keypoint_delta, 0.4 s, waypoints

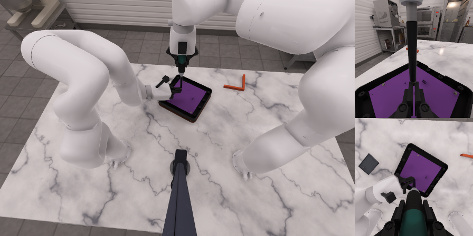R 20 473 516, 0 100 0, 100 0 -5, 34. L -2 674 506, 93 25 26, 27 0 -96, 3. Camera 787, 0 90 44, 100 0 0

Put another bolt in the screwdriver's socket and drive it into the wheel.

R500500500534501492465501507 L500499500499500505501500497
